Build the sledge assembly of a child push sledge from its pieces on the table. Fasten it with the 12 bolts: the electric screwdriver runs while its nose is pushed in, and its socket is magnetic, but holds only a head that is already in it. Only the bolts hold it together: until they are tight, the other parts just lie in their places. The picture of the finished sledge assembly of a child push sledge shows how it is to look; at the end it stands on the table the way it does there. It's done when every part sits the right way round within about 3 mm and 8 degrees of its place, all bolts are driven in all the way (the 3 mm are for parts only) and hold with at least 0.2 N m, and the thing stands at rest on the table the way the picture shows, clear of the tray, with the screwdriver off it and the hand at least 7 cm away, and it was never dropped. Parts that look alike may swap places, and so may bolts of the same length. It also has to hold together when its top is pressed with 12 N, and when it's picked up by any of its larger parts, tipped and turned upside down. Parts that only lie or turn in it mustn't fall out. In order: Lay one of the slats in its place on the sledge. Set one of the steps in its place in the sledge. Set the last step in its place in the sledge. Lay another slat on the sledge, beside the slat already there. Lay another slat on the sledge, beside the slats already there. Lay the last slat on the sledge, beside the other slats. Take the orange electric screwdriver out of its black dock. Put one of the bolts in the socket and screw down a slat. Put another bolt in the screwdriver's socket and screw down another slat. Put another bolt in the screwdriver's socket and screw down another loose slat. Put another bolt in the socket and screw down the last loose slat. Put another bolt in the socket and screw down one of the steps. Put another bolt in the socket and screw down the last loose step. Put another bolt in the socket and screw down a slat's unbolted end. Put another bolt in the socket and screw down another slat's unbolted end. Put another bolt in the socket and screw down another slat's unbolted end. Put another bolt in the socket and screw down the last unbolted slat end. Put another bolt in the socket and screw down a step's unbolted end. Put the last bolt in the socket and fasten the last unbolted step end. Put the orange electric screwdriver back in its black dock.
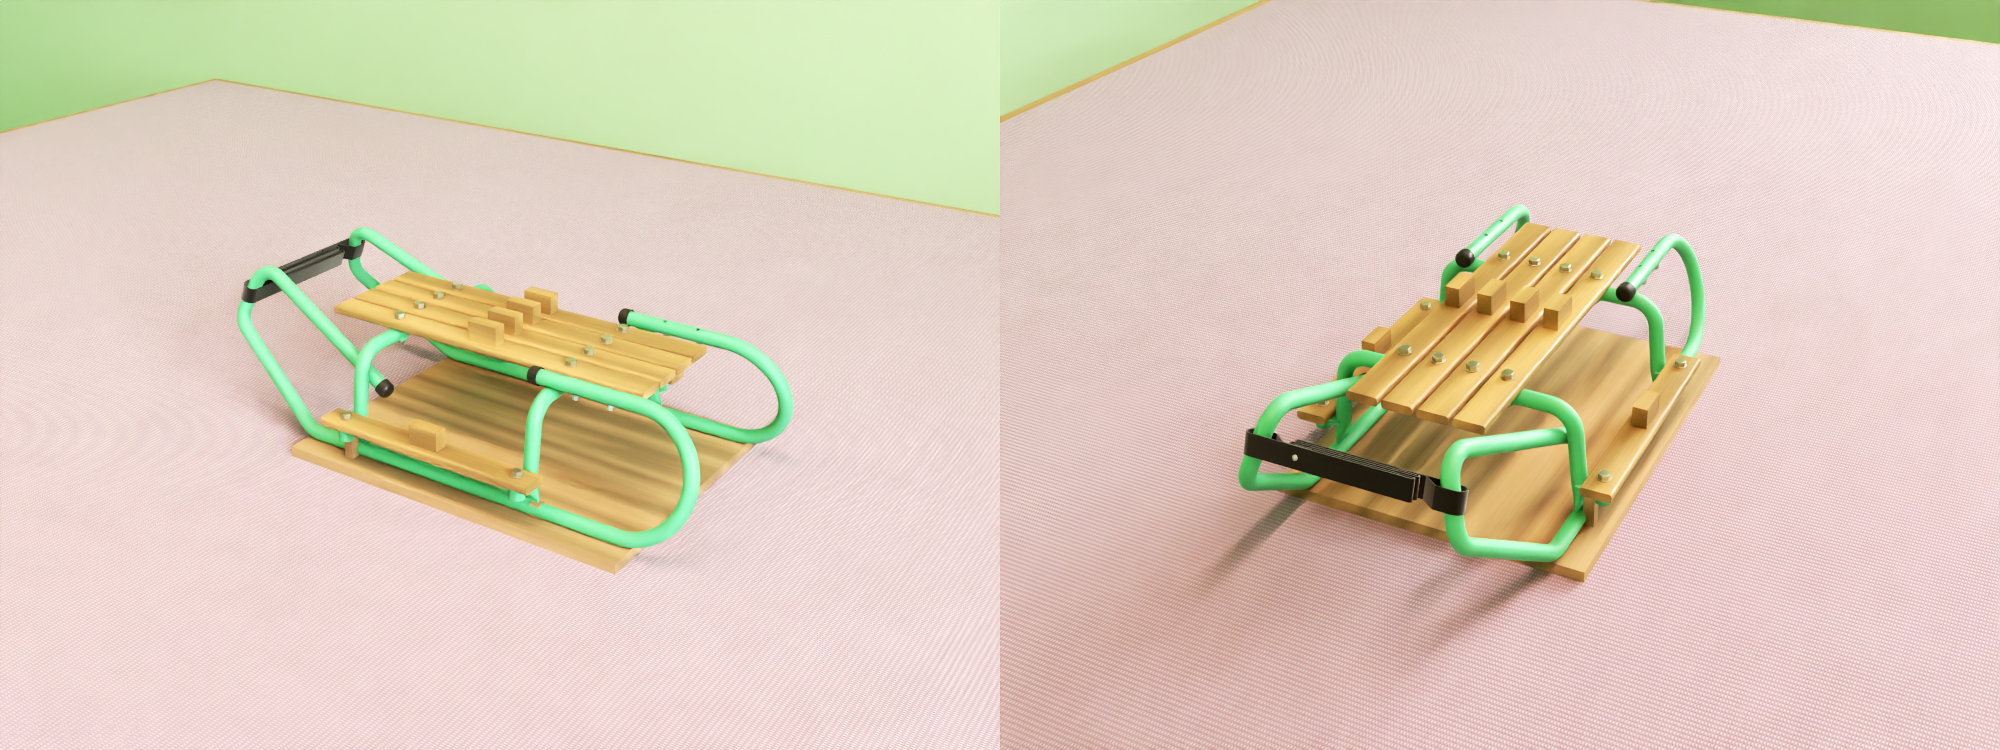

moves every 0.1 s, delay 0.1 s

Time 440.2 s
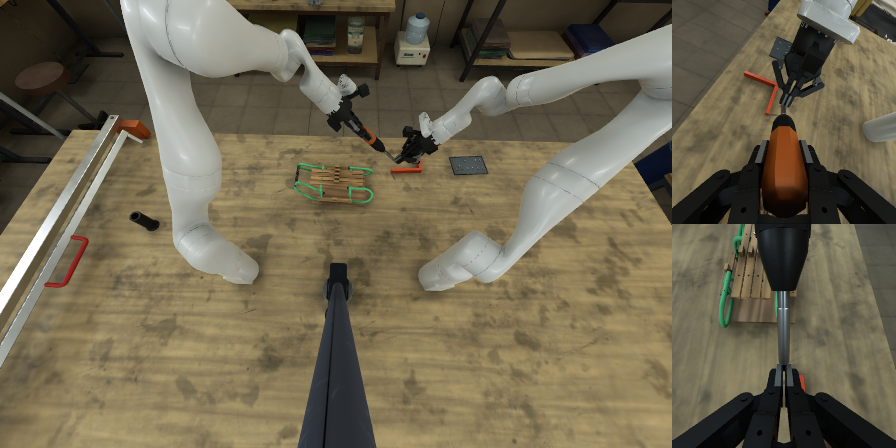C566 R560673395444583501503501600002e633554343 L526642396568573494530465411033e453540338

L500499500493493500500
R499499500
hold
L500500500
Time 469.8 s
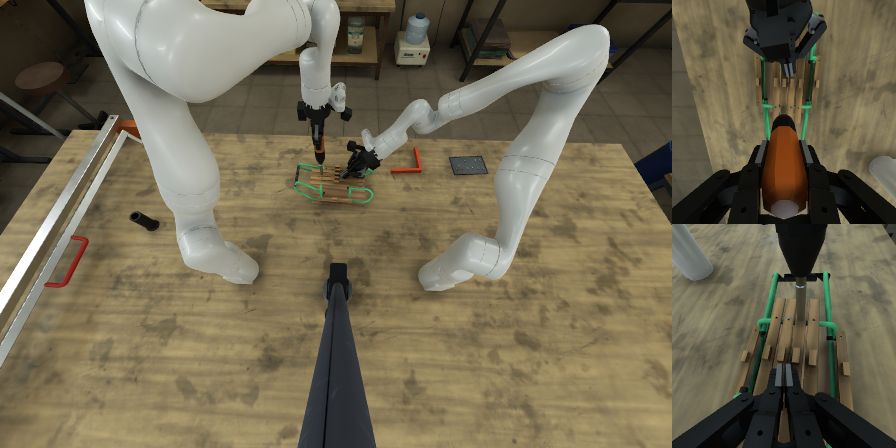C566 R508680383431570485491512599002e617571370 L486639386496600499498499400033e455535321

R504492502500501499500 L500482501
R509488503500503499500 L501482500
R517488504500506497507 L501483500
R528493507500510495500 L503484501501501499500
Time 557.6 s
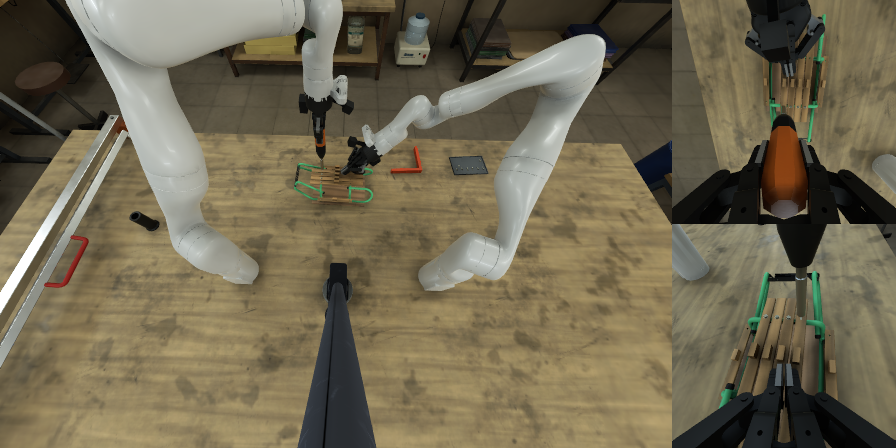C566 R508680388431570485490512599002e620576372 L487639391495600500498500400033e442535335

L499501500
L499501500
L499501500
L499502499
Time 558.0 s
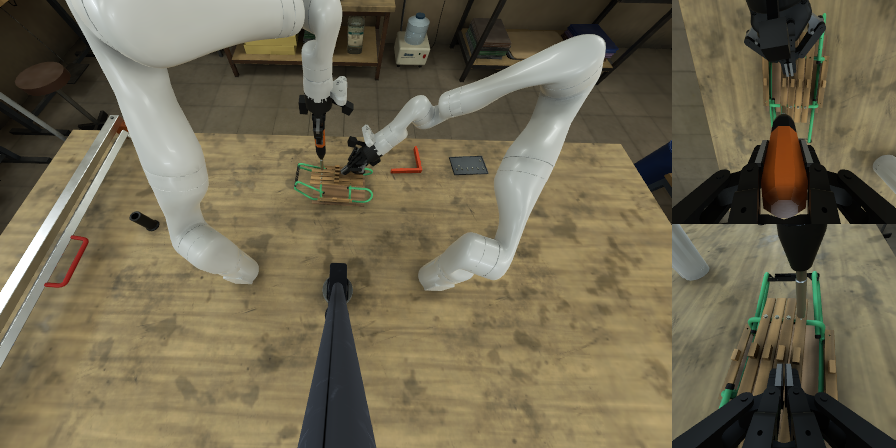C566 R508680388431570485490512599002e620576372 L487640391495600500498500400033e442535335

L500503499
L500502499
L500503499
L500504499e504500499
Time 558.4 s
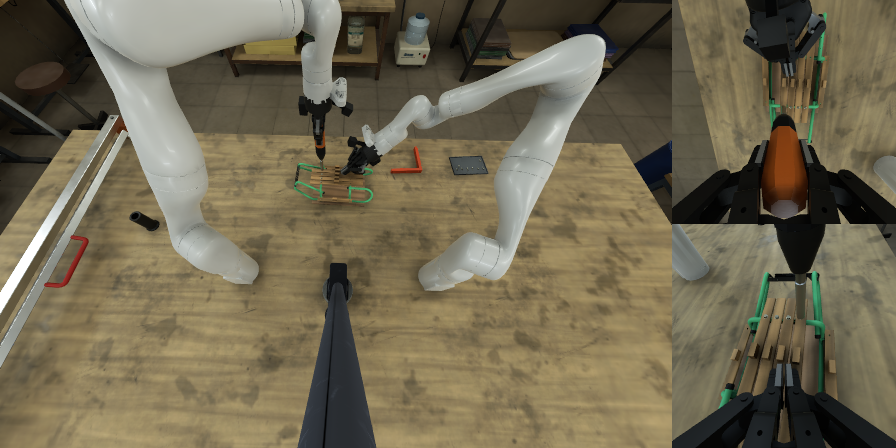C566 R508680388431570485490512599002e620576372 L487640391495600500498500400033e441535334

L500504499
hold
hold
L500504500
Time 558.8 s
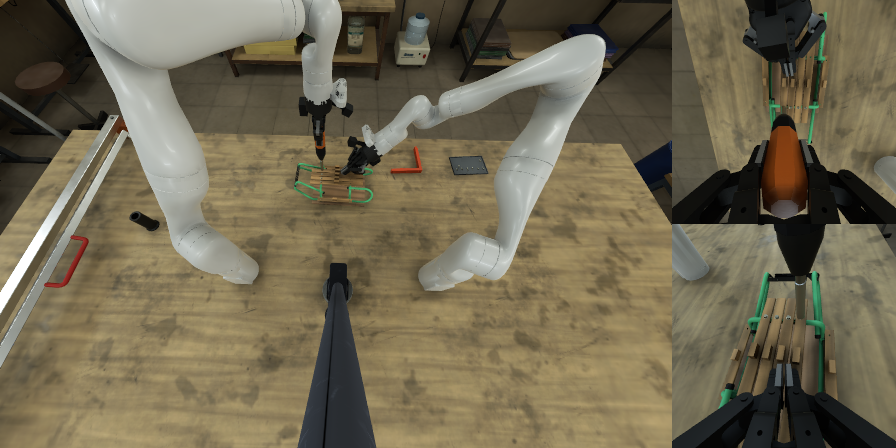C566 R508680388431570485490512599002e620576372 L487641391495600500498500400033e442535334

hold
hold
hold
L500504500
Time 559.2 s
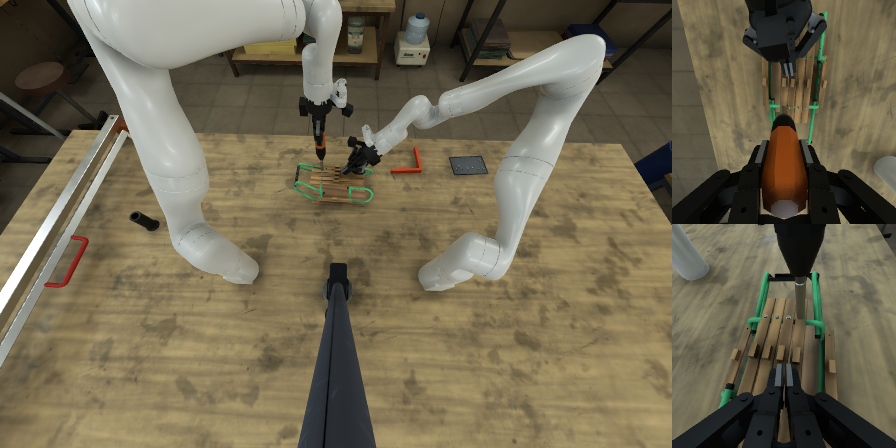C566 R508680388431570485490512599002e620576372 L487641391495600500498500400033e442535334

hold
hold
hold
hold
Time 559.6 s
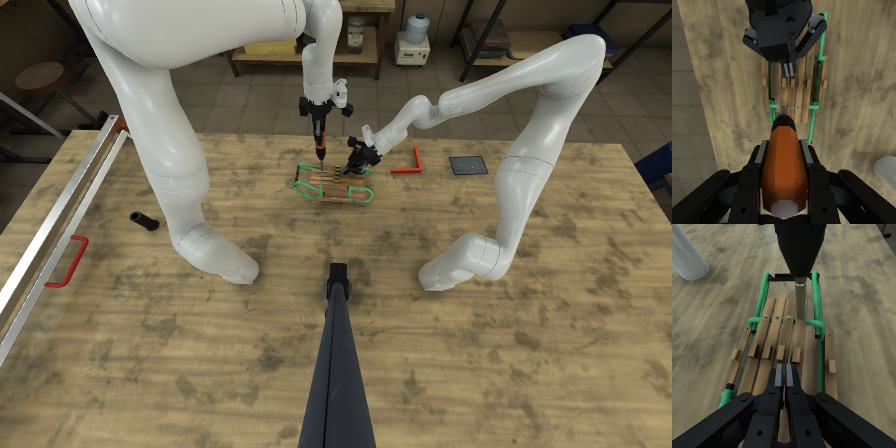C566 R508680388431570485490512599002e620576372 L487641391495600500498500400033e443535334

L501504500
hold
hold
L500504500
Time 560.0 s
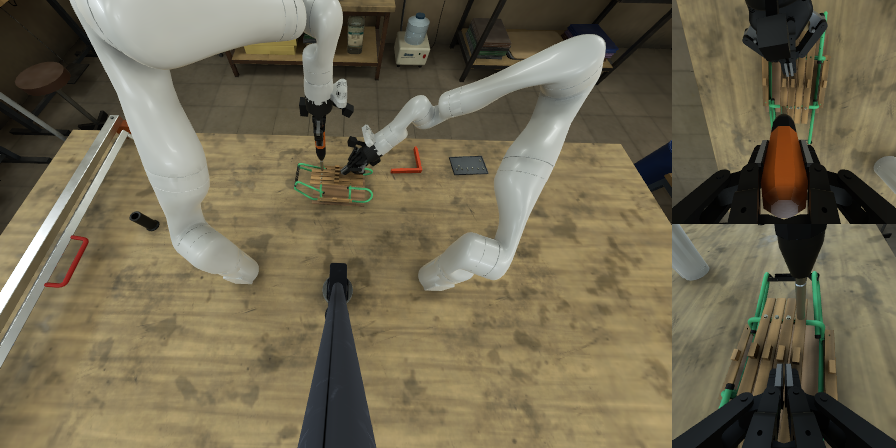C566 R508680388431570485490512599002e620576372 L487641391495600500498500400033e443535335

L500505500
hold
hold
L500504500
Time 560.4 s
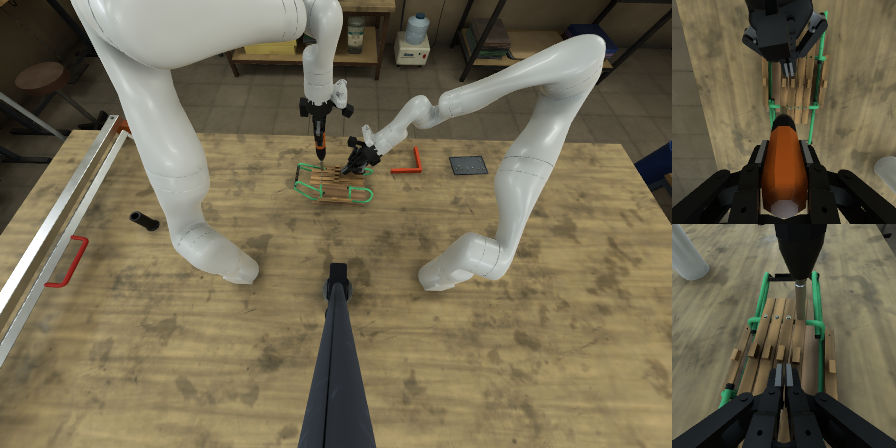C566 R508680388431570485490512599002e620576372 L487641391495600500498500400033e443535335

hold
hold
hold
hold
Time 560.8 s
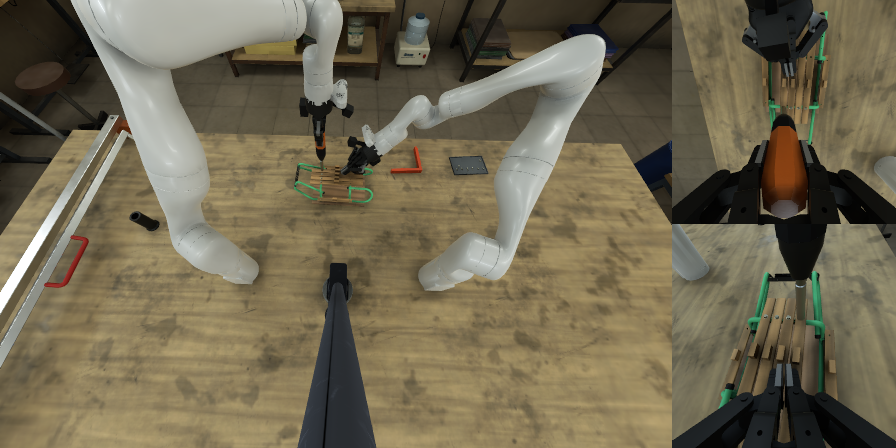C566 R508680388431570485490512599002e620576372 L487641391495600500498500400033e443536335

L500504499
hold
hold
L500504500
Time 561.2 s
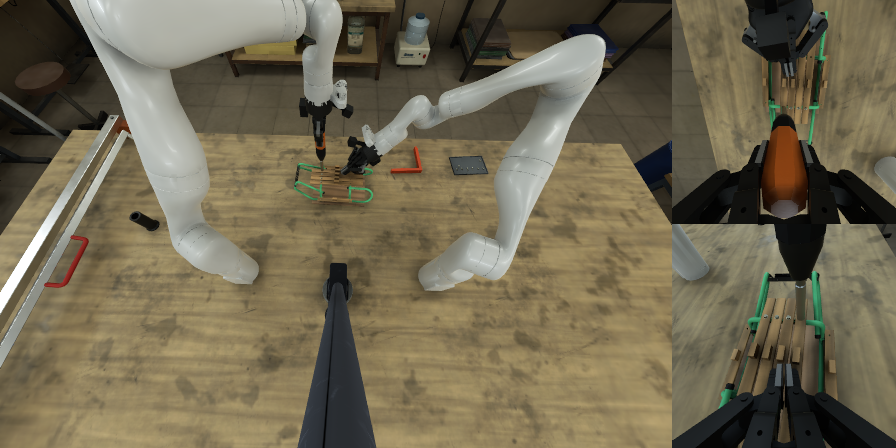C566 R508680388431570485490512599002e620576372 L487642391495600500498500400033e443535334

hold
L500505500
hold
hold
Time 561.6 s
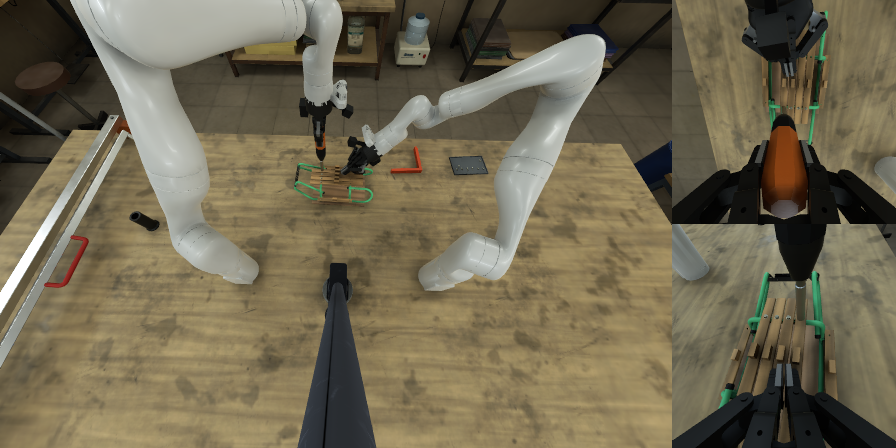C566 R508680388431570485490512599002e620576372 L487642391495600500498500400033e443535335

hold
hold
hold
L499504500
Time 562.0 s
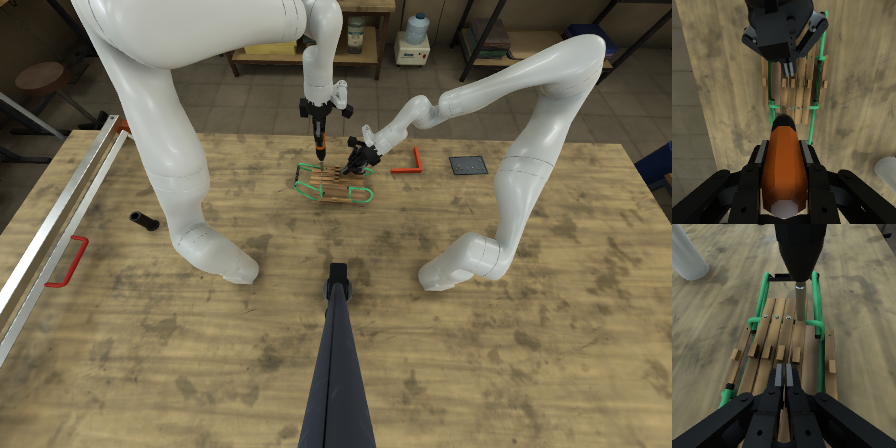C566 R508680388431570485490512599002e620576372 L487642391495600500498500400033e443536335

hold
hold
L500504500
hold
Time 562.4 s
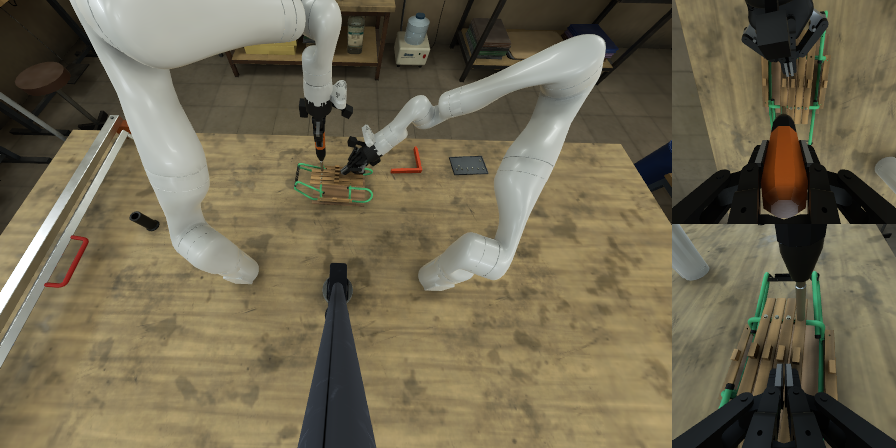C566 R508680388431570485490512599002e620576372 L487642391495600500498500400033e443535335

hold
hold
hold
hold
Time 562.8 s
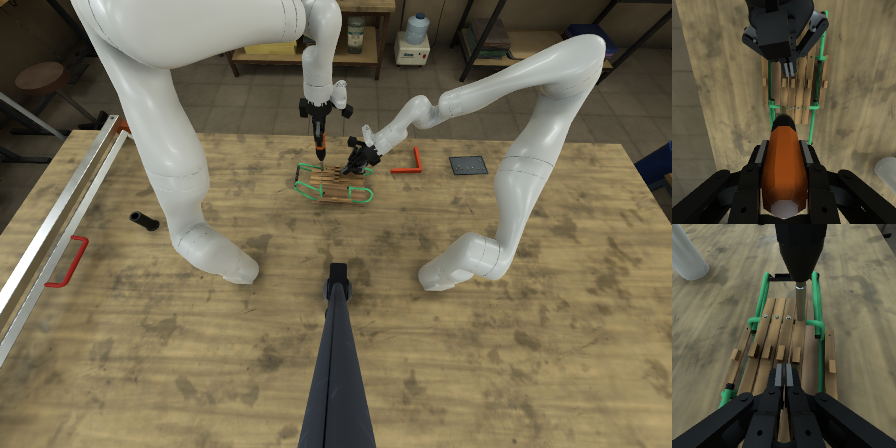C566 R508680388431570485490512599002e620576372 L487642391495600500498500400033e443536335

hold
hold
hold
hold
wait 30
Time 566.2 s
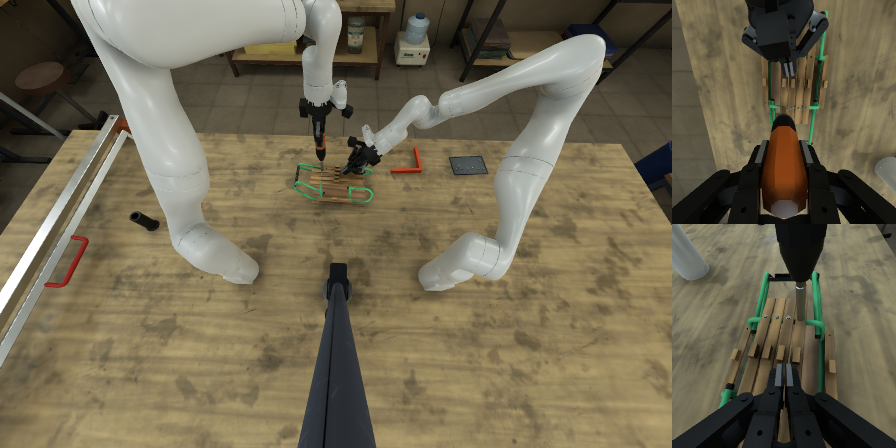C566 R508680388431570485490512599002e620576372 L487642391495600500498500400033e443536335

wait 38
L500503500
L501502500
L501500500
L501499500
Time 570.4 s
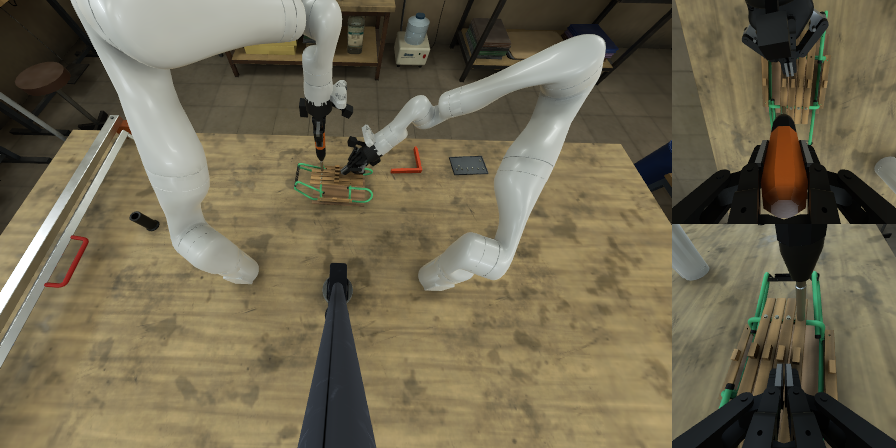C566 R508680388431570485490512599002e620576372 L487642391495600500498500400033e443536335

L501497500
L501495500
R501504501 L501492500
R502502501 L501487500
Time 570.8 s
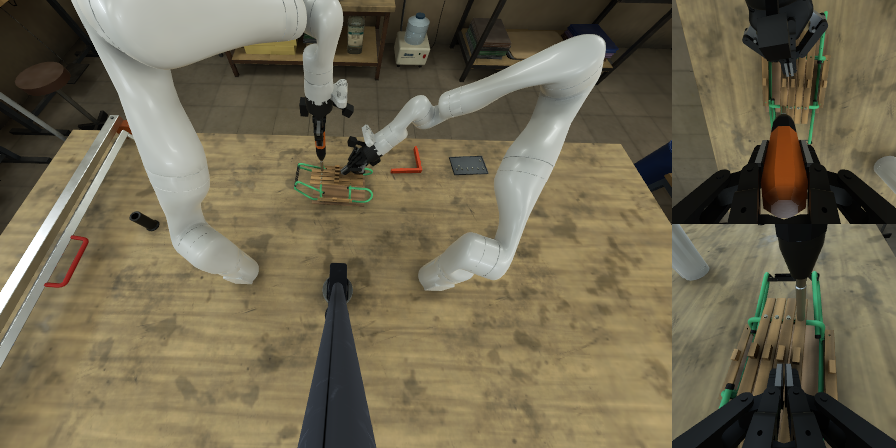C566 R508680388431570485490512599002e620576372 L487641391495600500498500400033e443535334

R502497501 L501482501
R504490501500501499507 L498483501
R510483502500503498500 L499482501
R517480502500506497500 L500483500
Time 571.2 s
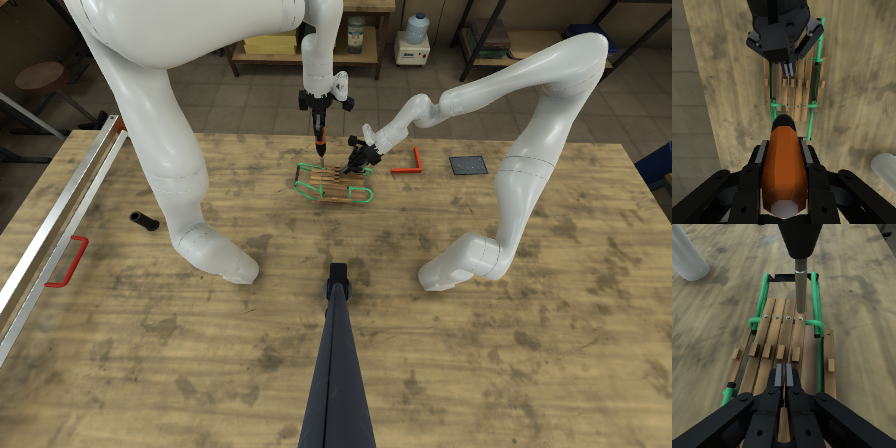C566 R510677388431571486492513599002e621572369 L487634391495600500498500400033e441535333

R529481505500510495500 L504482500501502498500
R538483506500513494500 L509482501503505496500
R546486508500516492500 L515479502505508492500
R551491507499517491500 L523479502507512488500
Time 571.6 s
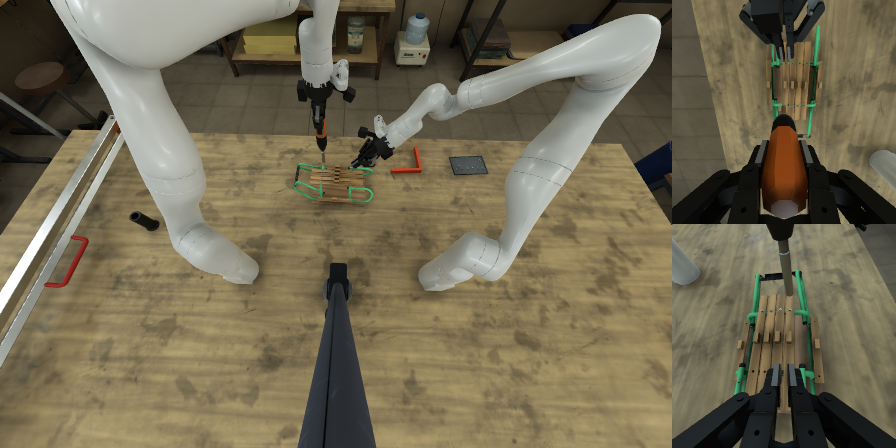C566 R525670390436577498512512599008e624557354 L490627391501600503491504400033e439533330

R553495507499518491500 L531481505509516483500
R554499506499518491500 L538486506509518480500
R550500505498516491500 L538492507507517479500e478498503
R548501505498515492500 L537496506505516479500e475501513
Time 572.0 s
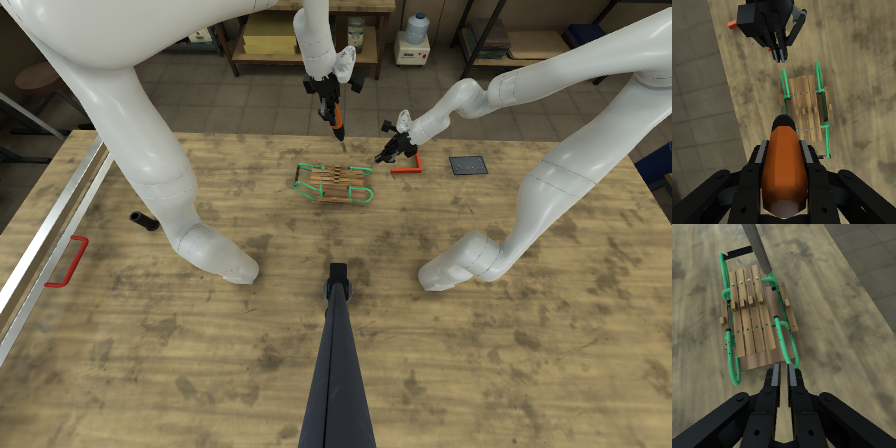C566 R545668393446584510535511593008e623546338 L503621393526596511473518406033e431531327

R548501506497515492500 L535503506503515479500e475505524
R553500507496517492500 L535511505502514479500e474511534
R555499508496518491500 L529520504500511481500
R556500507495518491500 L522530502499509484500
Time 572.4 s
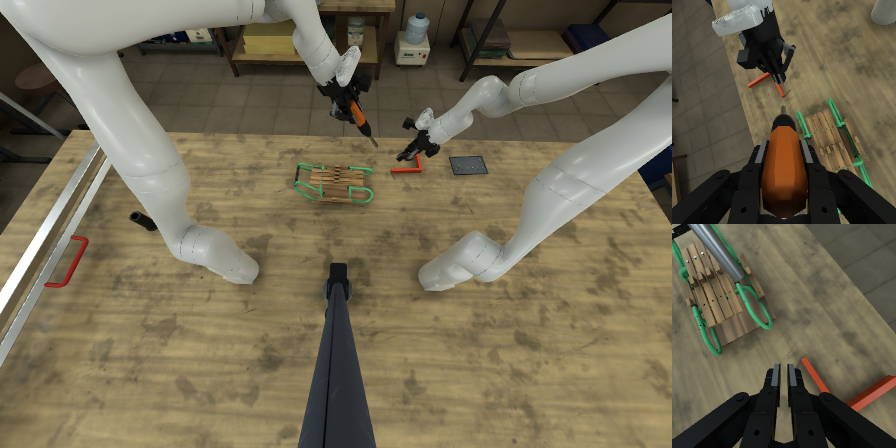C566 R566668395460590517557510581008e618539329 L518624395554584506461532414033e421534339

R554501507495518491500 L514536501499506488500
R556501508494518492500 L509537501499504492500
R555500508494518492500 L506528501499502496500
R556499507493518492500 L503518501499501498500
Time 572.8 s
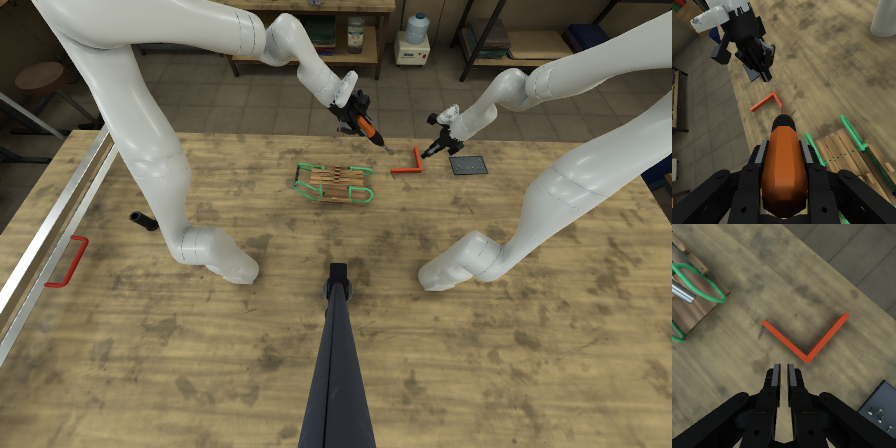C566 R589668398475595519578508562008e613537327 L524639396566575500459537417033e417542354

R553500507493517493500 L502508500
R553500507493518493500
R551504506492517493500
R551508507492516494500 L500499500500501499500
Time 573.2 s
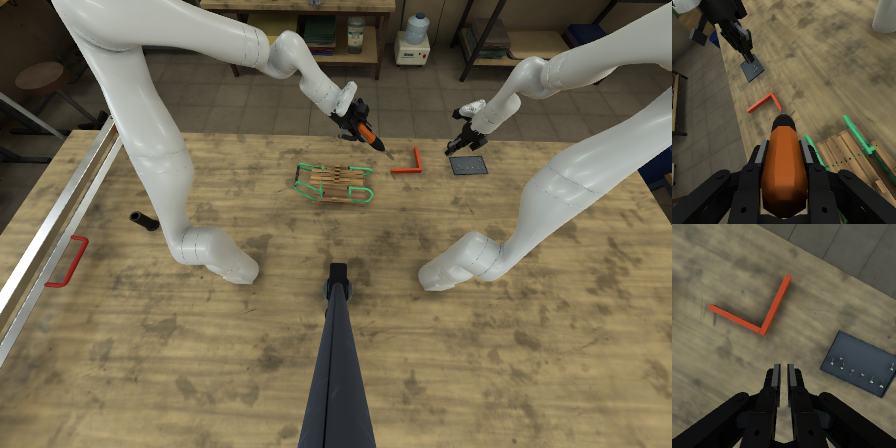C566 R615668401490599513593505536008e612538331 L524642396567574499459537417033e417543356

R549518505492515495500
R545527503493514496500
R538536501494512497500
R531541502495510497500
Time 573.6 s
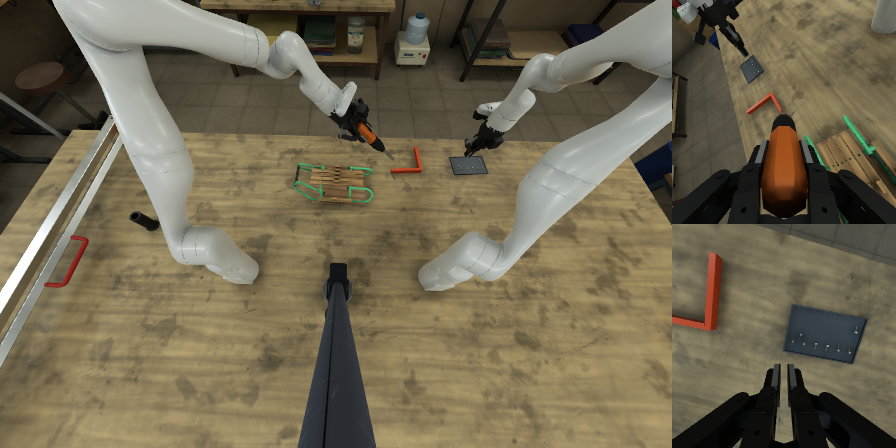C566 R634678402497600503599503516008e617546343 L524642396567574499458537417033e416544356

R524538502496508498500
R519530502497505499500
R513520502498503499500
R505513502499502499500
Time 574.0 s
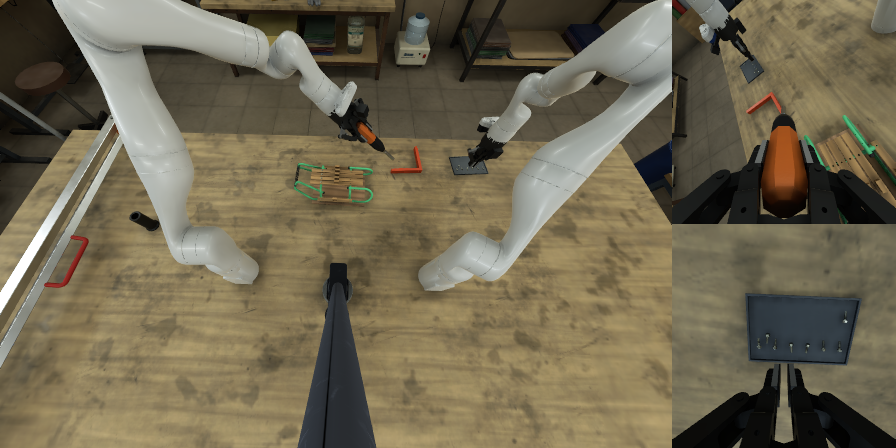C566 R642690403498600499600502507008e622555352 L524642396567574499458537417033e416544356

R500507502
hold
hold
hold
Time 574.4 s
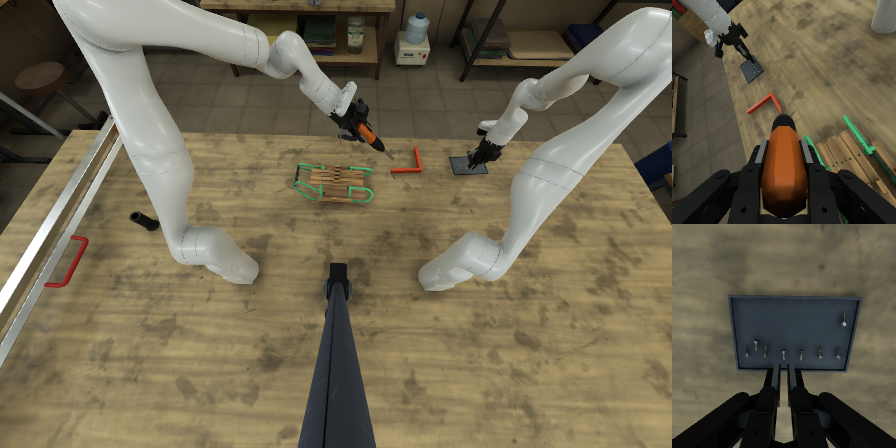C566 R642693403499600498600501506008e622556354 L524642396567574499458537417033e416544356

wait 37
R500501500
R500503500
R500505499
R500507499500501500500
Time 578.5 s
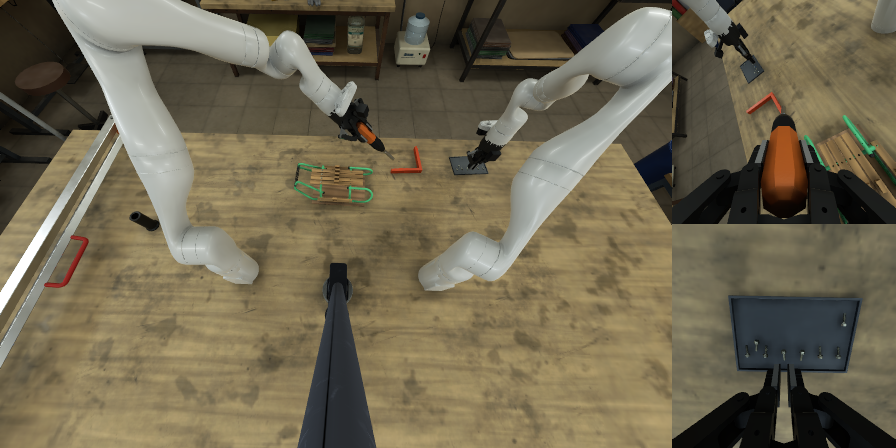C566 R642694403499600498600501506008e623557354 L524642396567574499458537417033e416544356

R500508500
R500509500
R500509500
R500507500
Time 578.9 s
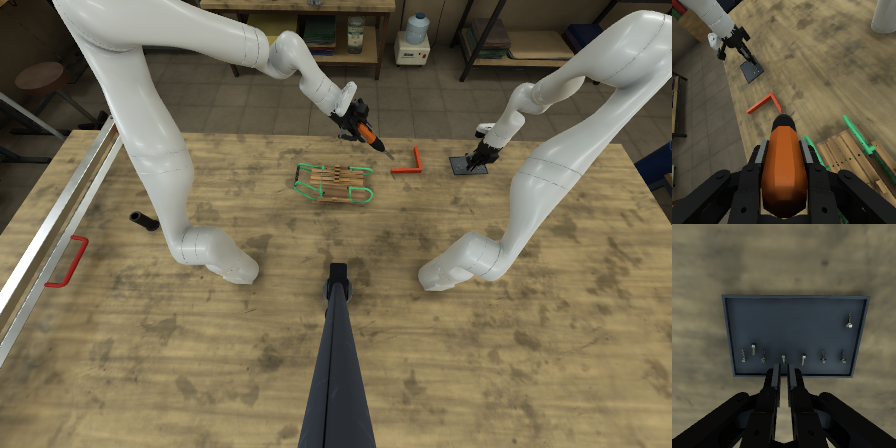C566 R642698403499600498600501505008e623558356 L524642396567574499458537417033e416544356

R500504500
R500502500
R500502500
hold
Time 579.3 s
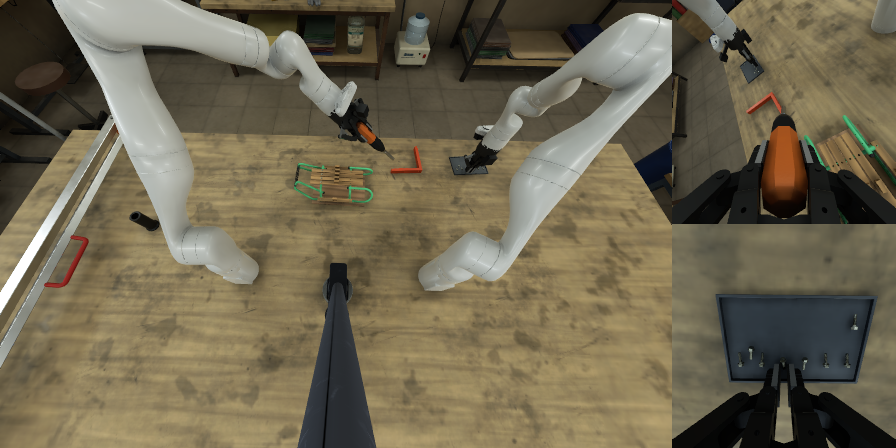C566 R642699403499600498600501505008e624559356 L524642396567574499458537417033e416544356

R500500500500500500495
hold
R500501501
hold
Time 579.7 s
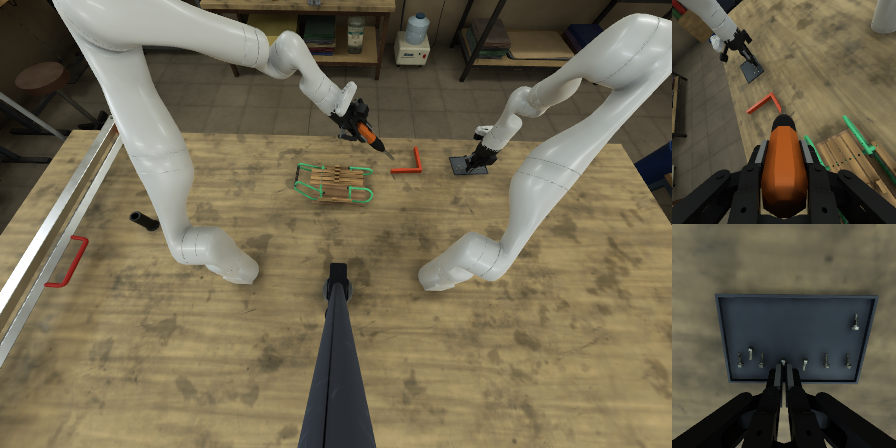C566 R642699403499600498600501505002e624559356 L524642396567574499458537417033e416544356

hold
hold
hold
hold
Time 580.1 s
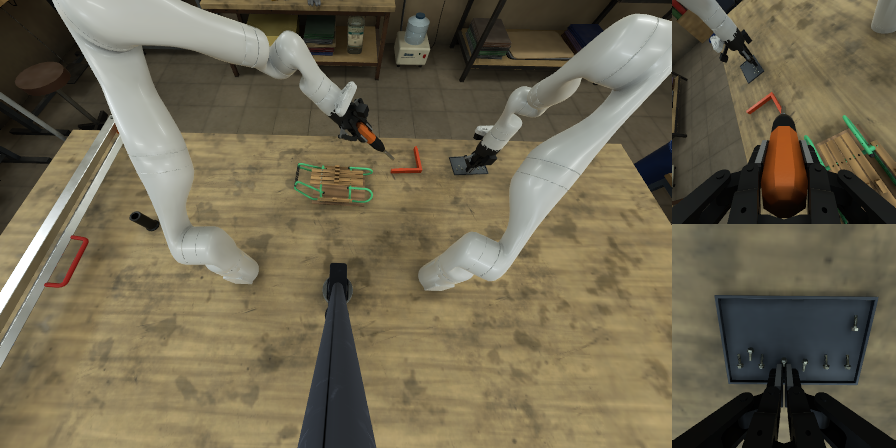C566 R642699403499600498600501505002e624559356 L524642396567574499458537417033e416544356

hold
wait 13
R499499500
R499497499
R496493499502498500500
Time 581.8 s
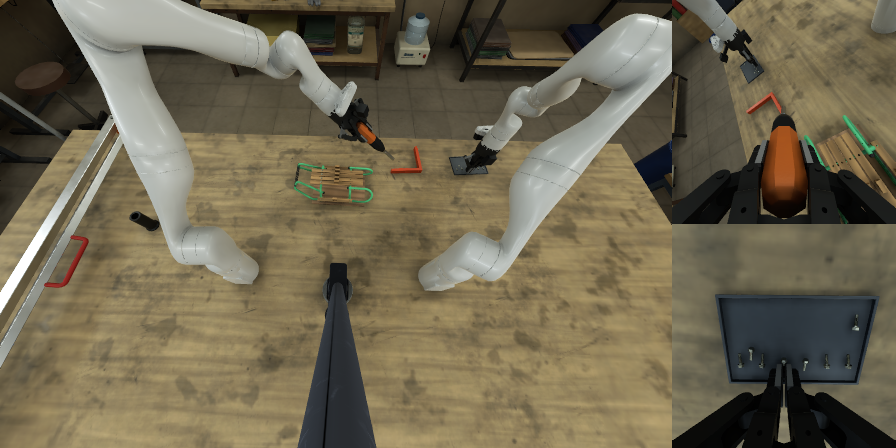C566 R642699403499600498600501505002e623559356 L524642396567574499458537417033e416544356

R490489500504494500500
R481488499507489501500
R471489498511483502500
R462490497514478503500
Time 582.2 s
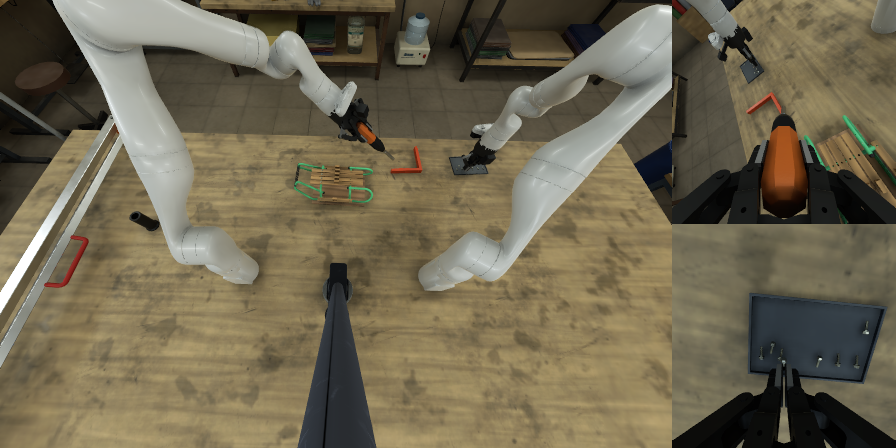C566 R633694402496599510597501525002e623553349 L524642396567574499458537417033e416544356

R454490497516475505500
R452490497516474508500
R452489497515474509500
R451488497514473511500
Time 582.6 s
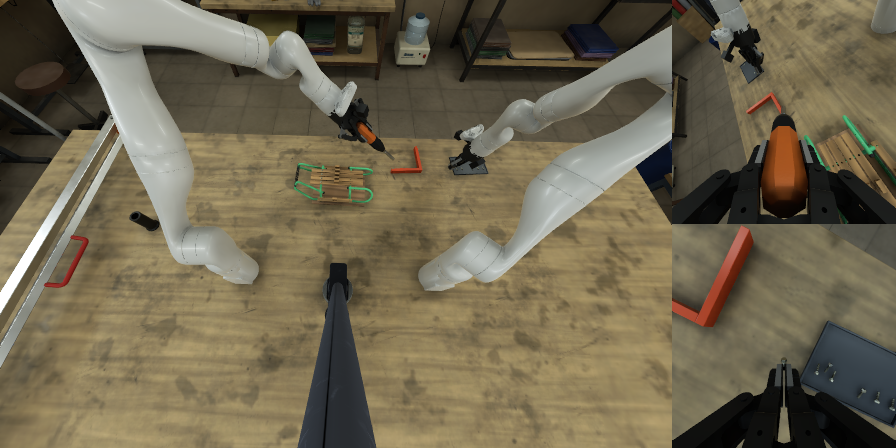C566 R613690401480594527581500559002e633550335 L524642396567574499458537417033e416544356

R449490496513473513500
R450490495513473514500
R450490494512472516500
R451489495510472517500
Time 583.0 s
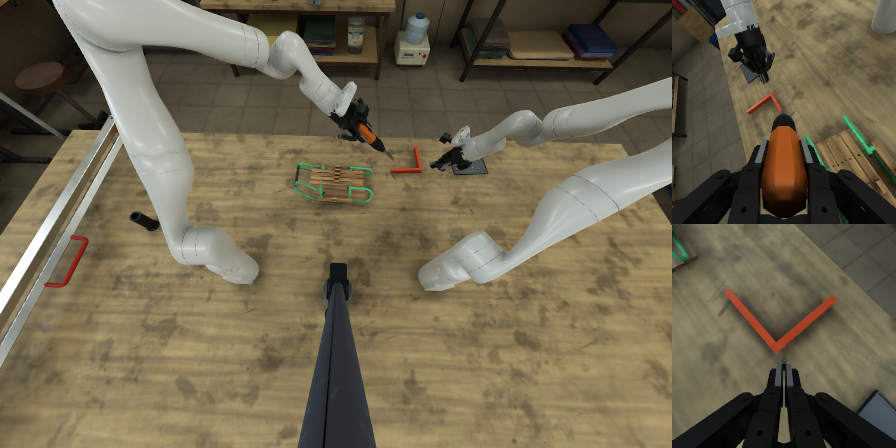C566 R594686399456585529555500583002e654562326 L524642396567574499458537417033e416544356

R450490495508473518500
R450491494506473517500
R453490493504475517500
R459488494502479515500
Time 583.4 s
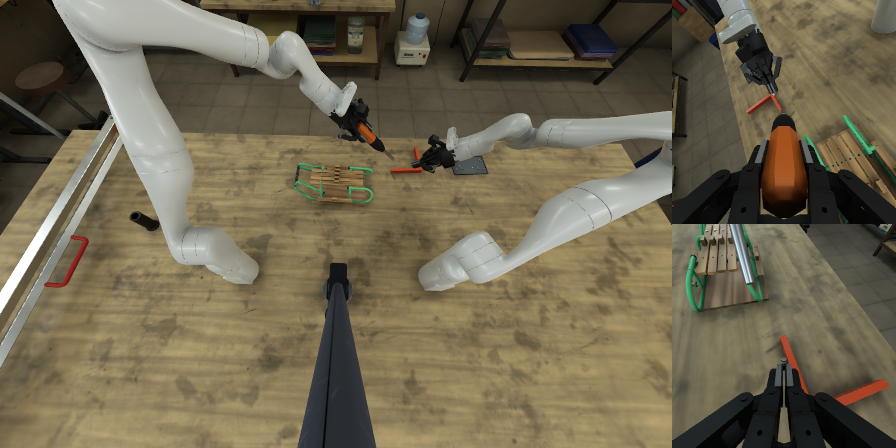C566 R572681396426566512517500599002e670586330 L524642396567574499458537417033e416544356

R466488496501484511500
R473489498500489507500
R481491500500494504500
R489493500
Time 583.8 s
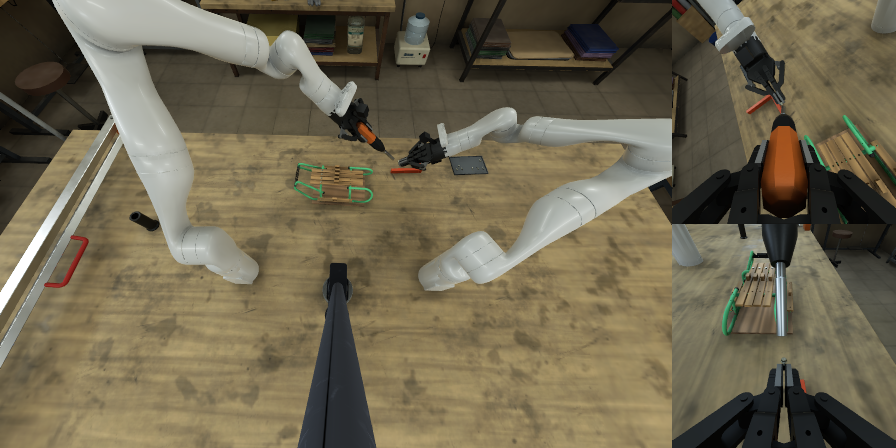C566 R563677396420560502503500600002e670595338 L524642396567574499458537417033e416544356

R494496500
R497498499
R499499500
hold
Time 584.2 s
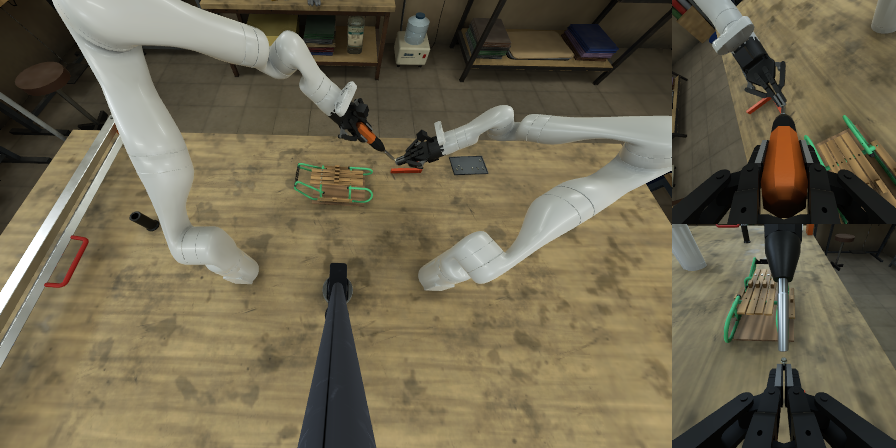C566 R561676396420560502503500600002e670594338 L524642396567574499458537417033e416544356

hold
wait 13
R499498499500500501500
R497497499
R497497499500500501500
